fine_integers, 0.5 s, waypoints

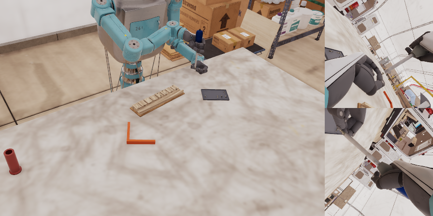R 535 87 288, 92 -38 -4, 38 92 -1, 0, tips 37 63 103, 20 34 73, 6 33 72. L 486 108 134, 23 -94 24, -97 -24 -2, 0, tips 18 -40 106, 19 -52 108, 6 -43 70. Base. Camera 1548 -922 1060, -61 47 -64, 57 82 6
53529,8743,28773,3060,15937,-3094,0,3680,6315,10275,1955,3393,7302,552,3272,7200,48558,10837,13387,11753,-9380,15201,0,1762,-3990,10614,1905,-5234,10760,648,-4327,6983,0,0,0

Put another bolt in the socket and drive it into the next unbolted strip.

53518,8739,28827,3068,15974,-3051,0,3451,6557,10196,2151,4686,5521,541,4390,5625,48558,10837,13787,11658,-9442,15113,0,1776,-4111,10492,1895,-5101,10680,638,-4350,6937,2,-9,0
